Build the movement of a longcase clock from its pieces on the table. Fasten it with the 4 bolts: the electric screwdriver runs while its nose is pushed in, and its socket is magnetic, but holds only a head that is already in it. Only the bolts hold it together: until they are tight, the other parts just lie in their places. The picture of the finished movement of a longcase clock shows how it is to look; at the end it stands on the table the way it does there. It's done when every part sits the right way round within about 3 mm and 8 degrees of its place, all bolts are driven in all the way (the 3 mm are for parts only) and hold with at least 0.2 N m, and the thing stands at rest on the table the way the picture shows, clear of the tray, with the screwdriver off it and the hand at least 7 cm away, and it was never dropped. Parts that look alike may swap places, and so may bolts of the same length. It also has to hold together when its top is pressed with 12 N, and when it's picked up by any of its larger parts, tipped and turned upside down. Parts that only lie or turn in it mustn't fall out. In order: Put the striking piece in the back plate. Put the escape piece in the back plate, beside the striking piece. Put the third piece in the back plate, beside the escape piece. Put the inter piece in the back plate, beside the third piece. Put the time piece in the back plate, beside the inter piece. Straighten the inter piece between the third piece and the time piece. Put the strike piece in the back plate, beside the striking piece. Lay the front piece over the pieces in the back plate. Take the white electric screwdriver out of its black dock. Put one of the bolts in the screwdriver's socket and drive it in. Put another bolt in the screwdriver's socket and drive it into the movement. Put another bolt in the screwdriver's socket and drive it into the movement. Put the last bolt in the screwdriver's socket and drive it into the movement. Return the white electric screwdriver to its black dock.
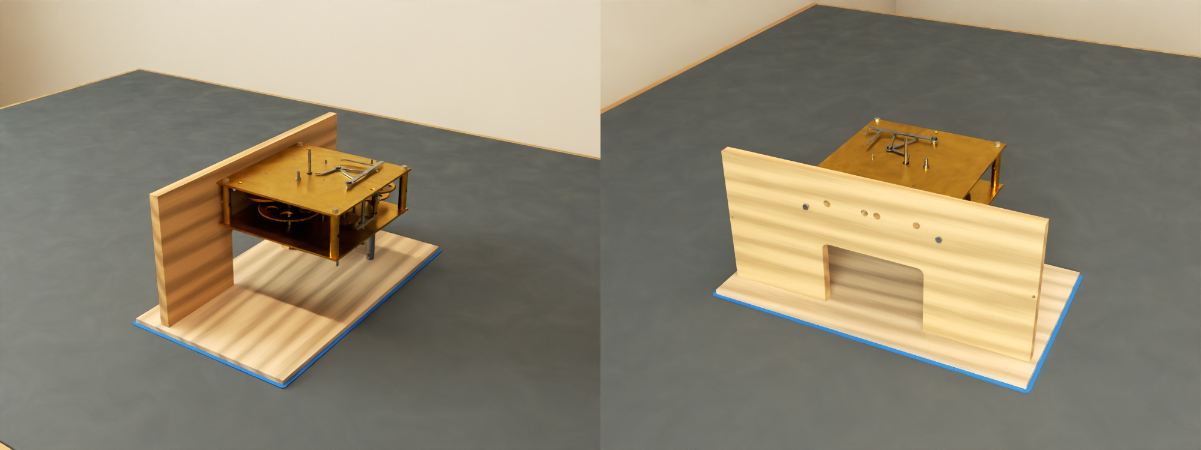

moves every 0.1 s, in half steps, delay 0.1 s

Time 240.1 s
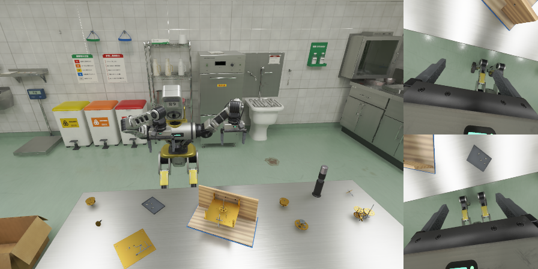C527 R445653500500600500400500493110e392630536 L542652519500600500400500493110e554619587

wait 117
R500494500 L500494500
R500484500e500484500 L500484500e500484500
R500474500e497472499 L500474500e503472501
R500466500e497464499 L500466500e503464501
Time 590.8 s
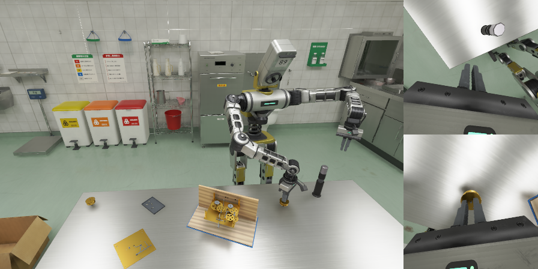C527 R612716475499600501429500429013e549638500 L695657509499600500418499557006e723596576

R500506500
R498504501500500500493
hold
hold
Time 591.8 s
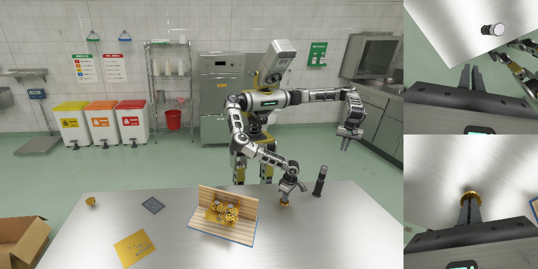C527 R612717475499600500429500429004e549639500 L695657509499600500418499557006e723596576

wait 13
R501498502
R501488502
R500468500
R499450498
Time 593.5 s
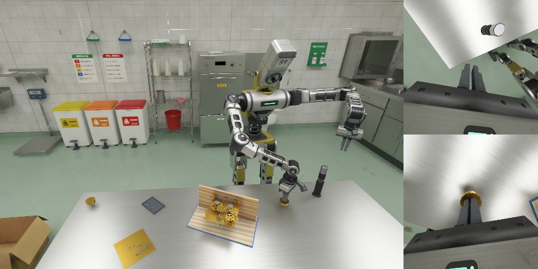C527 R612716475499600501429500429003e549639500 L695657509499600500418499557006e723596576

R499448498
R502458499e495474491
R503472501
hold
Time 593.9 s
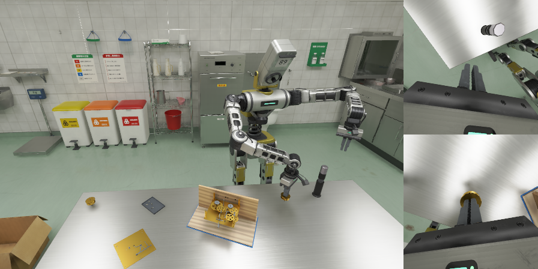C527 R612706475499600501429500429003e546634498 L695657509499600500418499557006e723596576

R500498500
hold
hold
hold
hold
hold
R500498500
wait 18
R500492500
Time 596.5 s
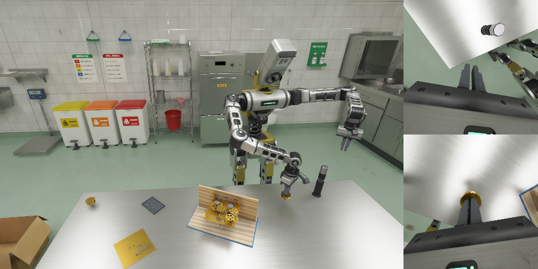C527 R612704475499600501429500429003e546633497 L695657509499600500418499557006e723595576

R500476500
R500454500
R499432503
R497416502
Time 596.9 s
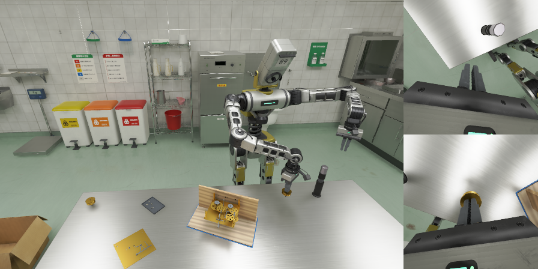C527 R612697475499600501429500429003e545631497 L695657509499600500418499557006e723595576

R495408499
R484412496501502502500e479454489
R464422494501504502500
R443436490500506500500
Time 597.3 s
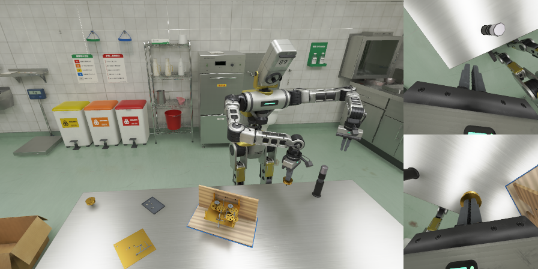C527 R609678475499600501429500430003e542622494 L695657509499600500418499557006e723596576

R428456485500506500500
R416478481501508502500
R411490481501508502500
R410496482498508501500e426490521
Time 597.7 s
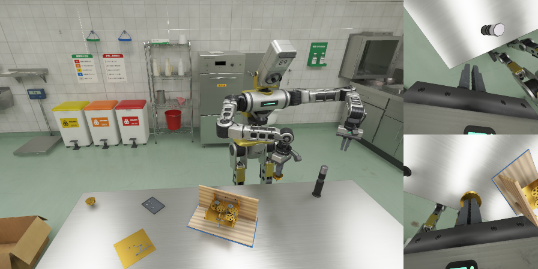C527 R592670471499600501425499434003e528617495 L695657509499600500418499557006e723596576

R410500482498508501500
R411500481498508501500
R412498478498508501500
R411498477499508503500
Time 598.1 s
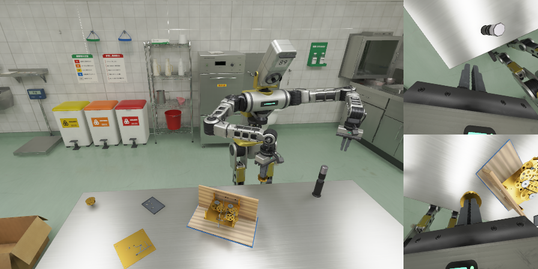C527 R572670467498600499421498439003e512616501 L695657509499600500418499557006e723596576

R409500478501508502500
R408500479498508501500e449490535
R406500480498508501500
R407500481498508501500
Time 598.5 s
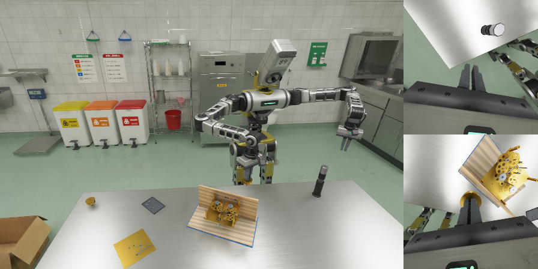C527 R552670462497600499417497444003e500615508 L695656509499600500418499557006e723595576

R411500484498510501500
R414498484498508501500
R419500486498506501500
R431500486498506501500
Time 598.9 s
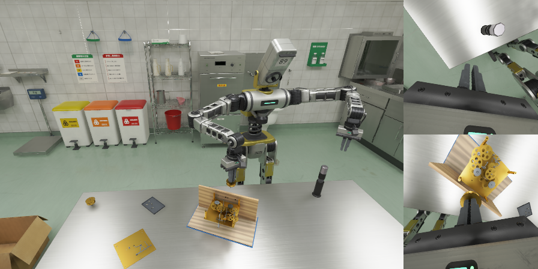C527 R532670458497600498414496449003e491613516 L695657509499600500418499557006e723595576

R452498490501506502500
R474498495
R489498497
hold
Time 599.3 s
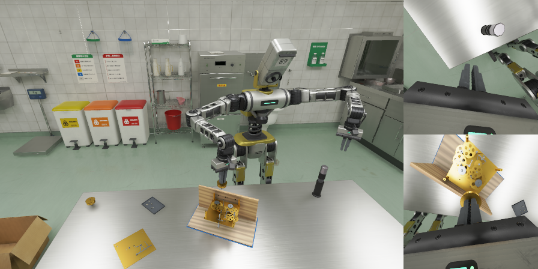C527 R523670456496600498413496452003e488613519 L695657509499600500418499557006e723595576

hold
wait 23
R500500500
R498512501497500499500
R498528501
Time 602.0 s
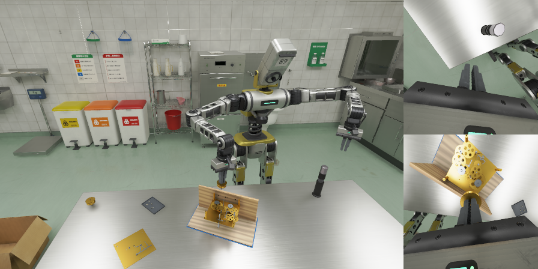C527 R523670456496600498413496452003e488613519 L695657509499600500418499557006e723595576

R498540501
R500546500
R500548500
R500546500e504508495
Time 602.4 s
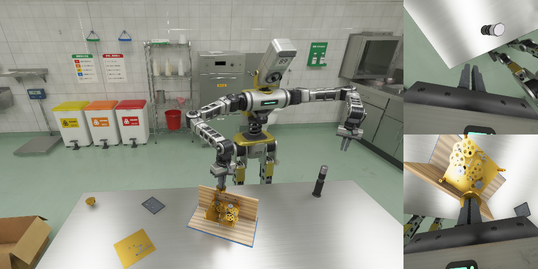C527 R522678456497600497413496452003e488615520 L695657509499600500418499557006e723595576

R500540500
R500528500
R498516501
hold
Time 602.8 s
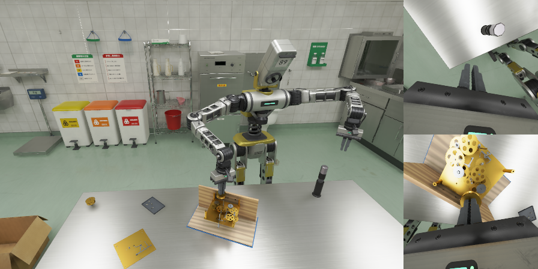C527 R522688456496600497413496452003e489617519 L695657509499600500418499557006e723596576

hold
hold
hold
hold
hold
hold
R500500500
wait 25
R500500500
R503506501
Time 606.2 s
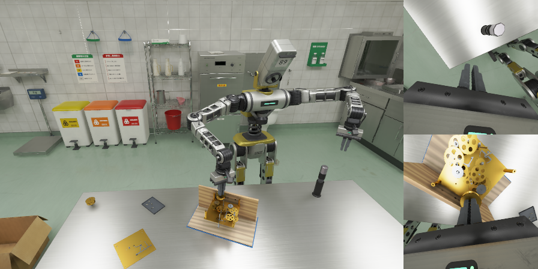C527 R522688456496600497412496452003e489618519 L695657509499600500418499557006e723596576

R504510502
R501510502
R501512502
R501514502
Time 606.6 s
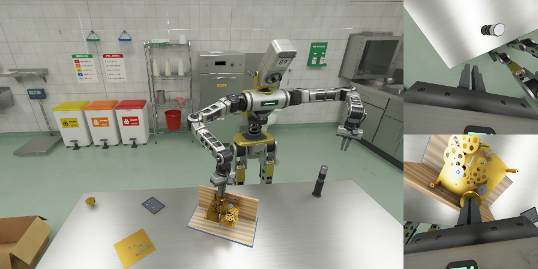C527 R523691457496600497412496452003e489618519 L695657509499600500418499557006e723596576

R500512500
R500510500
R498508501
R498504501
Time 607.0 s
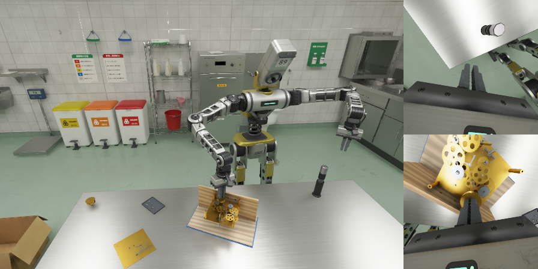C527 R523694457497600497413496452003e490619518 L695657509499600500418499557006e723596576

R500502500
R500502500
R500502500
hold
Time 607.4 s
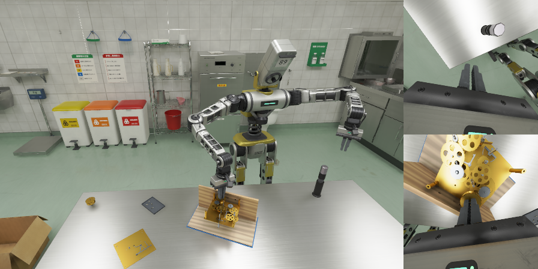C527 R523695457497600497412496452003e490620518 L695657509499600500418499557006e723596576

hold
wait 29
R500498500499502498500
R500500500501502497500
R500500500502500496500
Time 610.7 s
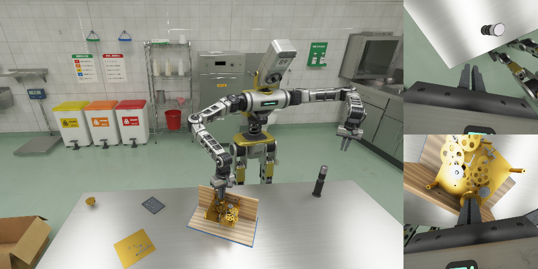C527 R523695457497600497412496453003e490620519 L695657509499600500418499557006e723596576

hold
R500498500503500498500
R500498500503502498500
R500500500503502498500
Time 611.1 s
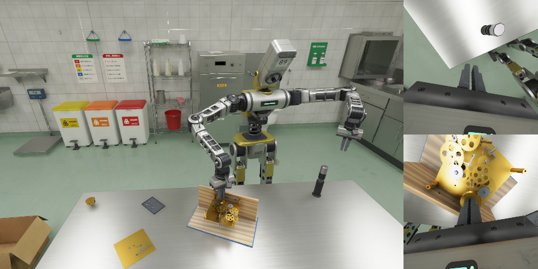C527 R522695457499600499412499453003e490620518 L695657509499600500418499557006e723596576

R500500500
R500498500502496499500
hold
hold
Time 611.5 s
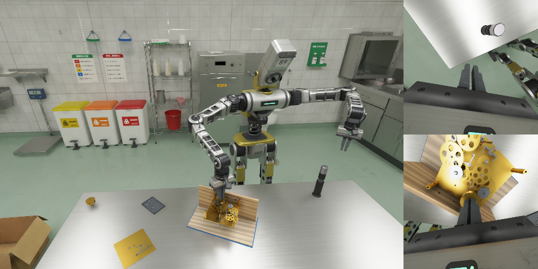C527 R522695457500600501412501452003e490620518 L695657509499600500418499557006e723596576

R500498500500502500500
hold
hold
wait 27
R501498502498500501500
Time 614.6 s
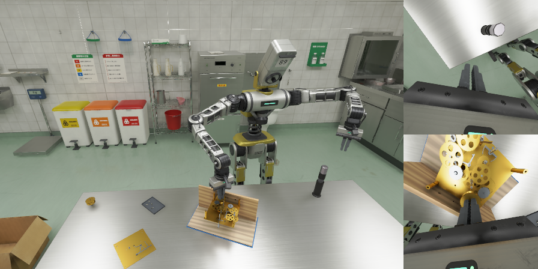C527 R522695457500600501412501452003e490620518 L695657509499600500418499557006e723596576

R503498501495500503500
R504500502495498503500
R502500503495494503500
R501498502498494501500
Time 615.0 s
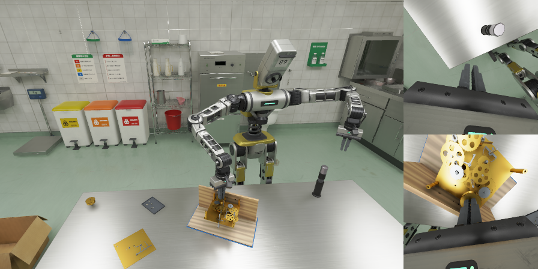C527 R523695457498600498413497451003e490620518 L695657509499600500418499557006e723596576

R500498500502496499500
R499498498505498497500
R499500498505500497500
R499500498503502498500
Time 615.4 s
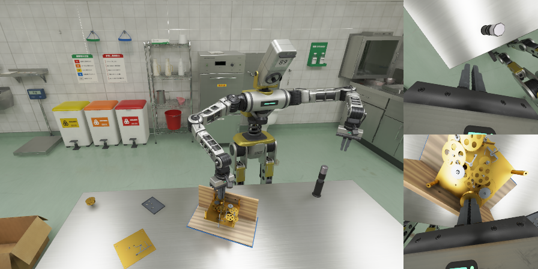C527 R523695457499600499414499449003e490620518 L695657509499600500418499557006e723596576

R500500500502504499500
R500498500502502499500
R500498500502496499500
R500498500500494500500
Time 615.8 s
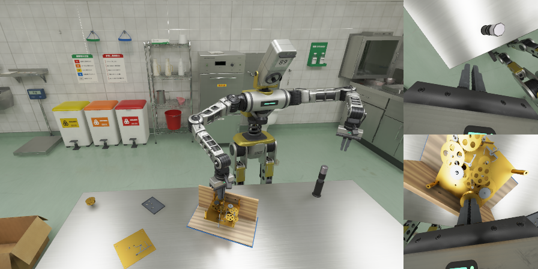C527 R522695457500600501413501450003e490620518 L695657509499600500418499557006e723596576

R500498500500498500500
R500498500500502500500
hold
hold
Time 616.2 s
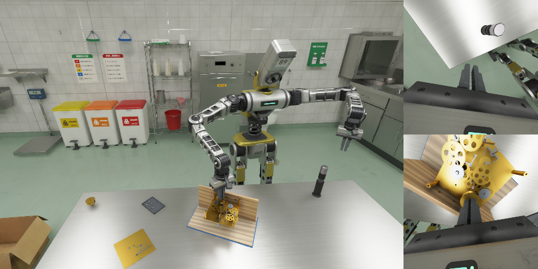C527 R522695457500600501414501449003e490620518 L695657509499600500418499557006e723596576

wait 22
R500498500498500501500
R501498502495500503500
R502498503493502504500
R502500503495502503500
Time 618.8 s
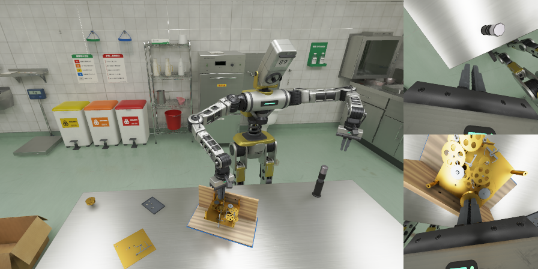C527 R523695457498600498414498449003e490620518 L695657509499600500418499557006e723596576

R498500501500500500500
R498498501503500498500
R499500498503500498500
R499500498503500498500
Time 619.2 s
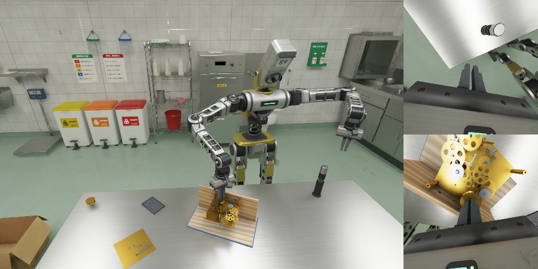C527 R522695457499600498413498450003e490620519 L695657509499600500418499557006e723596576

R499500498503502498500
R500498500502504499500
R500498500502500499500
R500498500502494499500
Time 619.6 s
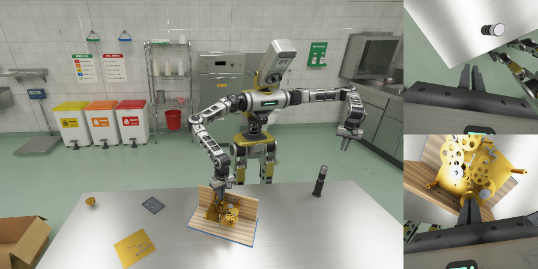C527 R522695457500600500413500451003e490620518 L695657509499600500418499557006e723596576

hold
R500498500500502500500
hold
hold
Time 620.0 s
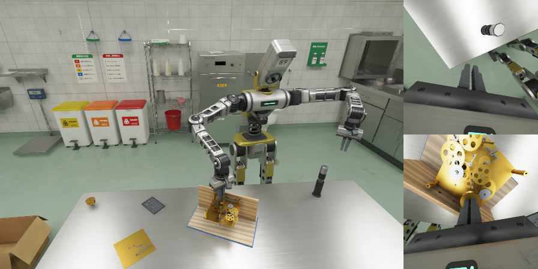C527 R522695457500600501413501450003e490620518 L695657509499600500418499557006e723596576

hold
hold
hold
hold
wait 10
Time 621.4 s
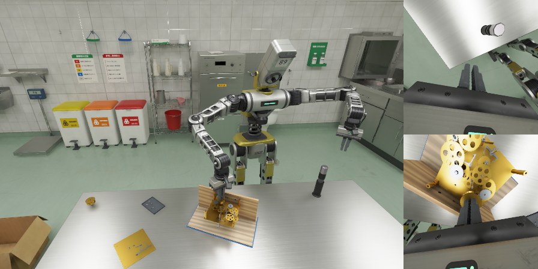C527 R522695457500600501413501450003e490620518 L695657509499600500418499557006e723596576

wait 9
R500498500500498500500
R500498500498492501500
R501496502498490501500
hold
R500500500500498500515
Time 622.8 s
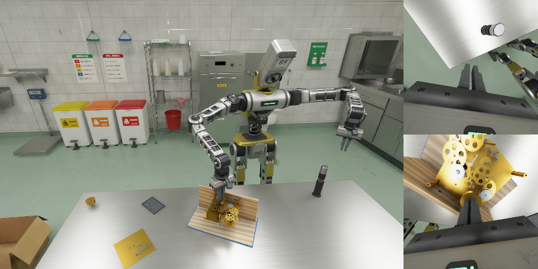C527 R522695457500600500416500446003e490620518 L695657509499600500418499557006e723596576

R500500500500498500505
hold
R500500500
hold
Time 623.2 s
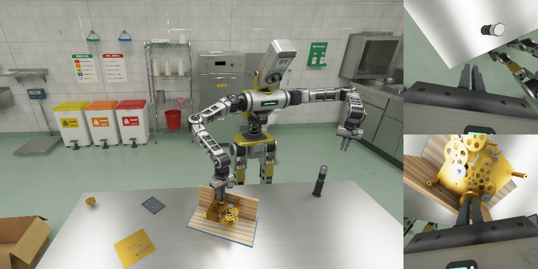C527 R522694457500600500416500445007e490620518 L695657509499600500418499557006e723596576

hold
R500498500
R500490500
R500482500
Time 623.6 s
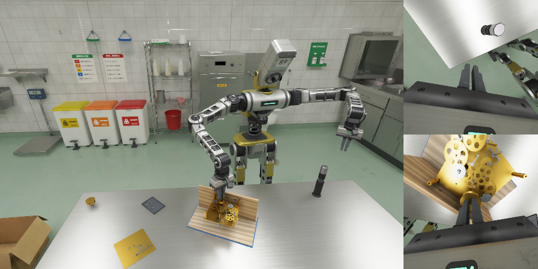C527 R522694457500600500416500445007e490620518 L695657509499600500418499557006e723596576

R500476500
R500468500500500500520
R500454500e495478503
R501448502500500500529
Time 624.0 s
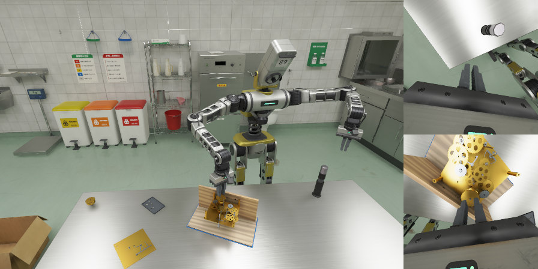C527 R522688457500600500417500445026e489618519 L695657509499600500418499557006e723596576

R501456502
R500470500
R500486500
hold
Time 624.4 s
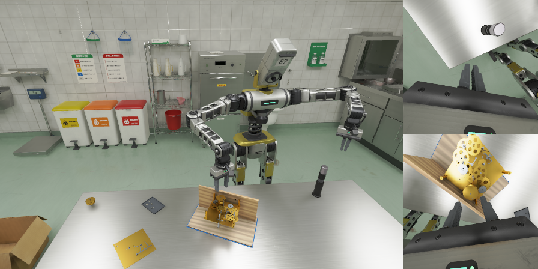C527 R522679457500600500417500445044e488615519 L695657509499600500418499557006e723595576

hold
hold
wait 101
R498504497499488498503
R494508494495464496500
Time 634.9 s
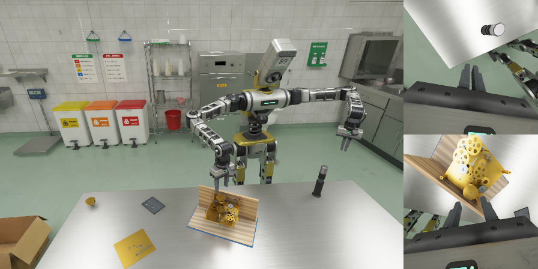C527 R523679457500600500417500444044e488615520 L695657509499600500418499557006e723595576

R490512495492444495494
R490516495490434495500
R489516493488430496500
R489516493486428497500
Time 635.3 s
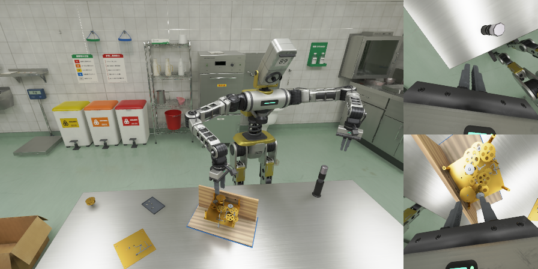C527 R520682455505600495448498414041e486615522 L695657509499600500418499557006e723595576

R489516493485428498497
R488516496484428500507
R488516496484428500500
R487516494482428501500
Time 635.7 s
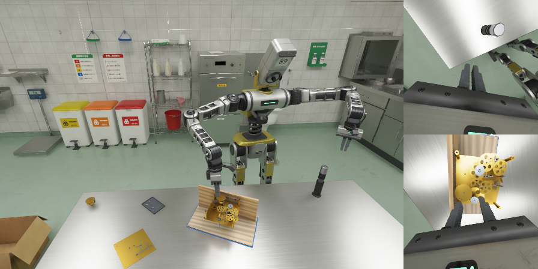C527 R518686454511599488501487401038e484616525 L695657509499600500418499557006e723595576

R486516492480428502496
R487518494480430505500
R488516496481438504500
R490512495484450505500
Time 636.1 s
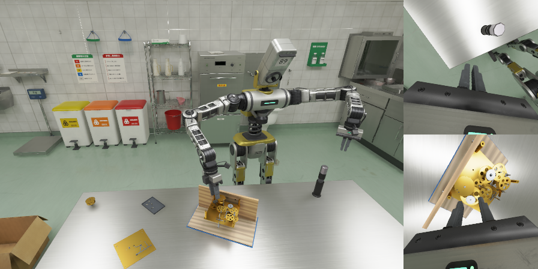C527 R515690453517597481552474418034e482616528 L695657509499600500418499557006e723595576

R493508497490468503500
R497502499496486500500
R500500500498496501503
hold
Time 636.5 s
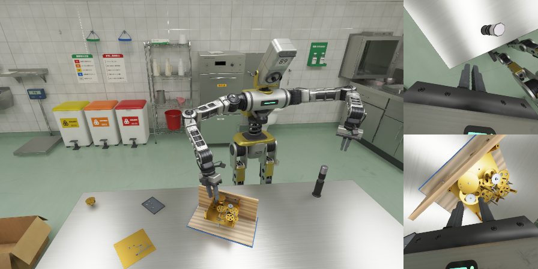C527 R514691452520596478567471432034e481617529 L695657509499600500418499557006e723595576

R500500500500500500496
hold
hold
hold
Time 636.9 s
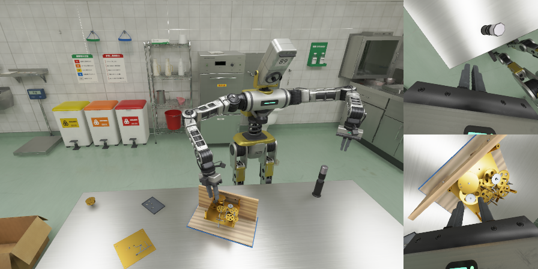C527 R514691452520596478568471432032e481617529 L695657509499600500418499557006e723595576

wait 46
R503508498
R507518496e505500490
R505520497
R504512495
R501510497
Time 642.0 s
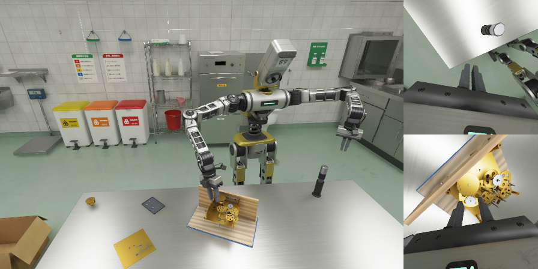C527 R515694451520596478568471432032e482617528 L695657509499600500418499557006e723596576

R501510497
R502508499
hold
hold
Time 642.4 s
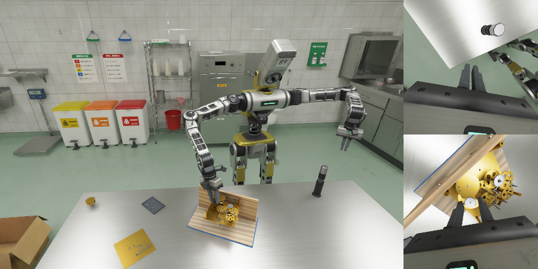C527 R515696451520596478568471432032e483618527 L695657509499600500418499557006e723596576

R500500500500502500493
hold
hold
hold
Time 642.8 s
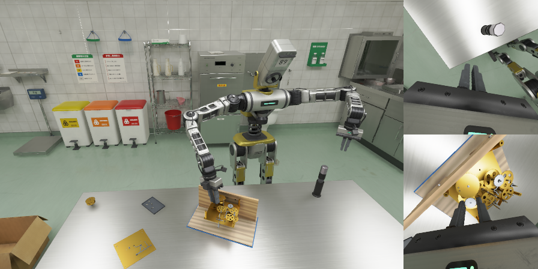C527 R515696451520596478567471432026e483618527 L695657509499600500418499557006e723596576

hold
hold
R500500500500500500490
R500500500500500500490
R500500500500500500490
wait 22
